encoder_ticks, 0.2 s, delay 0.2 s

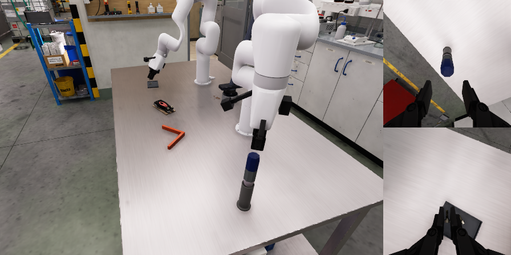R joints 6 -9 -5 158 108 8 51, 431 -361 86, 55 15 -82, 37 -93 7, 11. L joints -23 -3 -35 109 -2 74 88, 303 728 296, 0 0 -100, -58 -82 0, 54. Camera 621 1123 645, -26 -79 -56, -95 31 0
2112,1949,1992,3842,3275,2143,2633,11,1792,2011,1649,3285,2024,2888,3048,54

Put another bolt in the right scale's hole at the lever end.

2119,1906,2024,3876,2796,2188,2709,0,1792,2011,1649,3285,2024,2888,3048,54
